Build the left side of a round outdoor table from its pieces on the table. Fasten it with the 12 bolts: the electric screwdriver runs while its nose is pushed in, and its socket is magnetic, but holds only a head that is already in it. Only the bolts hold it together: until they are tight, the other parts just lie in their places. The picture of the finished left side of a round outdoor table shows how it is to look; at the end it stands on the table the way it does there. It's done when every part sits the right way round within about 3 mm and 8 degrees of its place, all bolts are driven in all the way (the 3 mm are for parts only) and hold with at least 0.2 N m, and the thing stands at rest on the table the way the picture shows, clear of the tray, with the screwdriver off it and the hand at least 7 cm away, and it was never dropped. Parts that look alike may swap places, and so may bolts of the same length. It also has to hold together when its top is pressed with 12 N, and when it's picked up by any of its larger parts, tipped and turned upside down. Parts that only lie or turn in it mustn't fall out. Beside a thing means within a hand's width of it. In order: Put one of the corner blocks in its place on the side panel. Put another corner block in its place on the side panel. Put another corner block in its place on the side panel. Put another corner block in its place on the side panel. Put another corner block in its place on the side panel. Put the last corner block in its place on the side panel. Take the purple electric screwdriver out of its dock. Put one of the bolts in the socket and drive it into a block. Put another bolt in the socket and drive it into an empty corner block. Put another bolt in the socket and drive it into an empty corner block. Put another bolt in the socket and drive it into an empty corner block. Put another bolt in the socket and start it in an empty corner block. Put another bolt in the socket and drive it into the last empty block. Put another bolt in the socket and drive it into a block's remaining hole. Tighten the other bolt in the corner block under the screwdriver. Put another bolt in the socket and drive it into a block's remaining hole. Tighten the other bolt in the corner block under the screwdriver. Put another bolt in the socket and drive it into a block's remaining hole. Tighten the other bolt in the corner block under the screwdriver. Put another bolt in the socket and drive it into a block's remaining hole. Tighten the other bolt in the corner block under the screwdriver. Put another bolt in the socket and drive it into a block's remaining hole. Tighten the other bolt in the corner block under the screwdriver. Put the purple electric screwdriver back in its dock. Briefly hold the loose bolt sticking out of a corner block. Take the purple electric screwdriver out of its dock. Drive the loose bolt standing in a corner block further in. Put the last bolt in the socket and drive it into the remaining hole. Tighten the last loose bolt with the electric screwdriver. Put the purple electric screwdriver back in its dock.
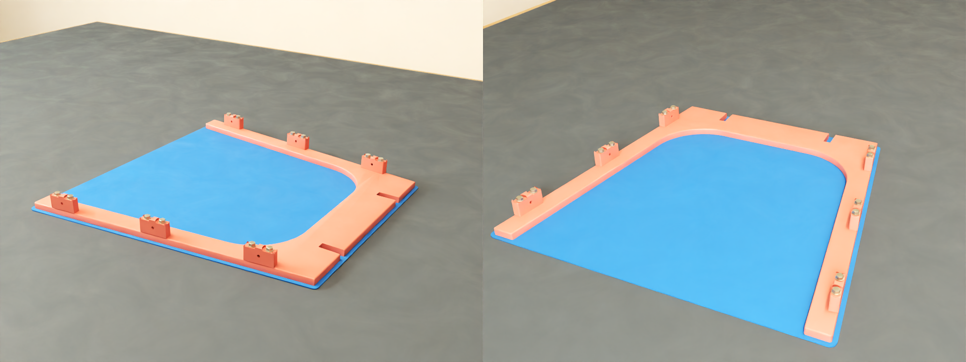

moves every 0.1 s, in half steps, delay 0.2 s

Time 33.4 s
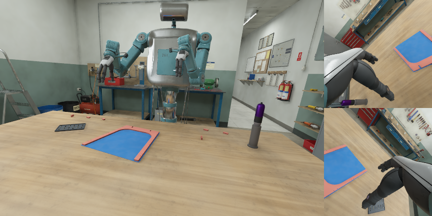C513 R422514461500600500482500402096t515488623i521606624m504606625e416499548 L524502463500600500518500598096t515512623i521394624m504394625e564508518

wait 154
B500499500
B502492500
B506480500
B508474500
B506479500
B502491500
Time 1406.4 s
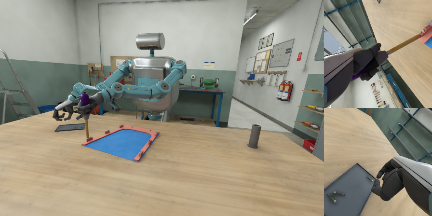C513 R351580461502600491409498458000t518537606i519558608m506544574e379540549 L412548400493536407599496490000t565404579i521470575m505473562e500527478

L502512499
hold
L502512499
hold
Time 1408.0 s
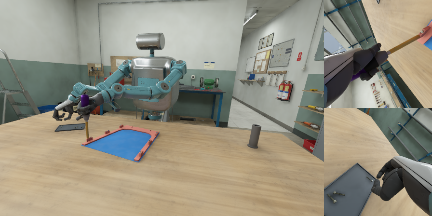C513 R351580461502600491409498458000t518537606i519558608m506544574e379540549 L412549400493536407599495490000t565404579i521470575m505473562e500527478

hold
hold
L504514498
hold
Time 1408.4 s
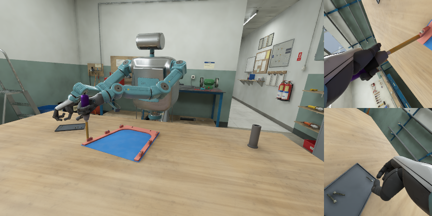C513 R351580461502600491409498458000t518537606i519558608m506544574e379540549 L412549400493536407599495490000t565404579i521470575m505473562e500527478

hold
hold
L504514498
hold
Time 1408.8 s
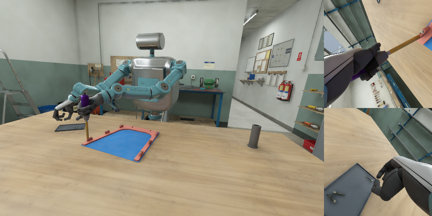C513 R351580461502600491409498458000t518537606i519558608m506544574e379540549 L412549400493536407599496491000t565403578i521471575m505473562e500528479

hold
hold
hold
hold
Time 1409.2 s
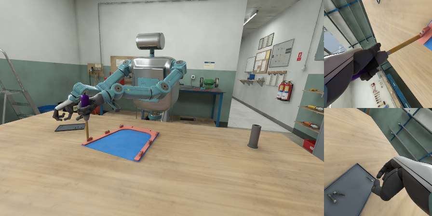C513 R351580461502600491409498458000t518537606i519558608m506544574e379540549 L412549400492536407599496490000t565404579i521471575m505473562e500528479

hold
hold
L502508499
L502504499
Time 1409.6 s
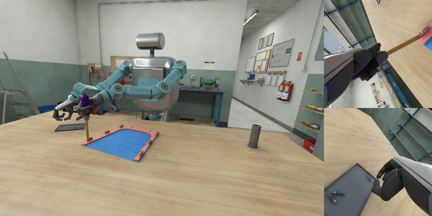C513 R351580461502600491409498458000t518537606i519558608m506544574e379540549 L412549400492536407599496490000t565404579i521470575m505473562e500528478

L502504499
L505506498500500500500
L515508494504500509500
L526512489508500518500
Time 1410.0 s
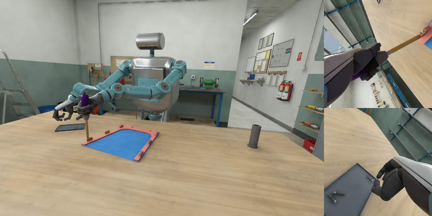C513 R351580461502600491409498458000t518537606i519558608m506544574e379540549 L412549400492537407599496490000t565404579i521470575m505473562e500527478

L534516483513500525500
L538518477517500528500
L540522476517500529500
L537524479514500527500
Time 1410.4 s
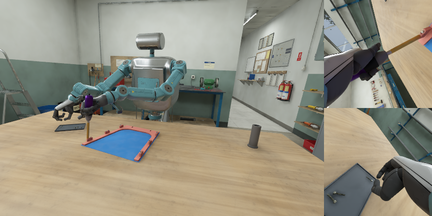C513 R351580461502600491409498458000t518537606i519558608m506544574e379540549 L418550397486543411599514491000t565403578i521470575m505473562e507530477

L524514489507498516500
L507504497502500504500
L495492504497500493500
L490482507492500488500
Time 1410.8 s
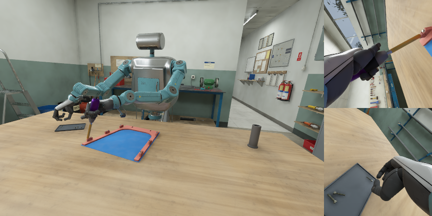C513 R351580461502600491409498458000t518537606i519558608m506544574e379540549 L422552394480548414596527493000t565404578i521470575m505473562e512532476

L485474505492500486500
L482472504493500490500
L488484503497500493500
hold
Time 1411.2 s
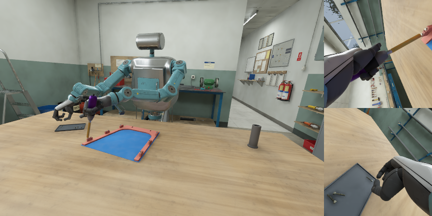C513 R351580461502600491409498458000t518537606i519558608m506544574e379540549 L419548395484544412598519492000t566404579i521470575m505473562e509530476

L500498500
hold
hold
hold
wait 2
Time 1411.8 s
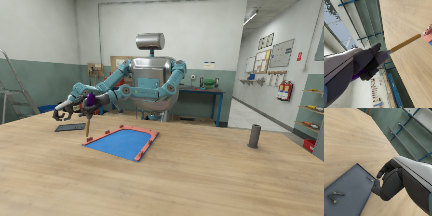C513 R351580461502600491409498458000t518537606i519558608m506544574e379540549 L419547395485544412598517492000t566404579i521470575m505473562e509530475

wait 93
R501504497
R500510491
R500520485
R498528481
R499528483
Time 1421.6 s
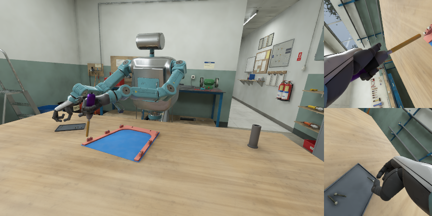C513 R351582459502600491409498458000t518537606i519558608m506544574e380539547 L419547395485544412598517492000t566404579i521470575m505473562e509530476

R500520491
R501512497
hold
hold
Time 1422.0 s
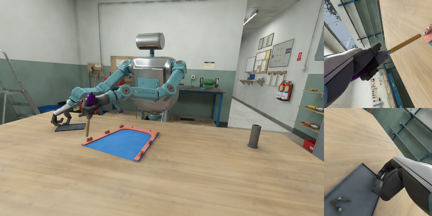C513 R351587457502600491409498458000t518537606i519558608m506544574e382539545 L419547395485544412598517492000t566404579i521470575m505473562e509530476

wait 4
R498502501
R498506501
R499506503
R501506502500498500500
